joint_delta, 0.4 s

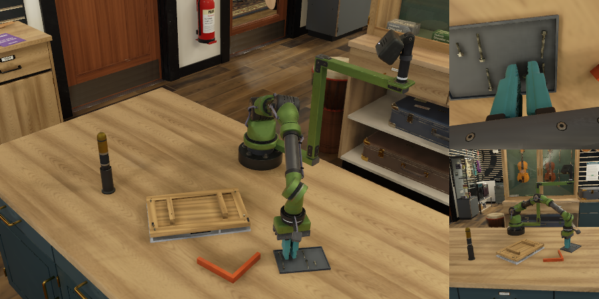R joints -57 59 -13 57 -9 76 146, 363 439 24, 0 0 -100, 84 -55 0, 12. Camera 1329 1145 1051, -61 -61 -50, -71 70 0

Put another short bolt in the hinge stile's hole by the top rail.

R500508501501506487504500
